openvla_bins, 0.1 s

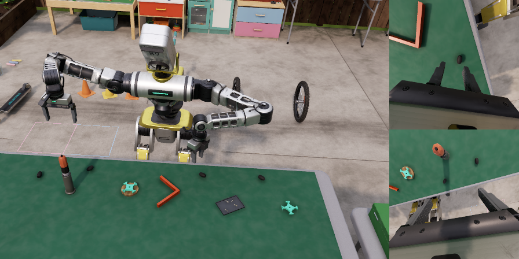R -582 -47 1551, -5 78 62, -100 -9 4, 110. L 13 134 1688, -5 79 61, 63 -45 63, 42. Base. Camera 1286, 5 -78 -62

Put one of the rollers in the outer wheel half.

128 128 128 128 128 128 255 134 133 135 129 123 123 97 128 128 128
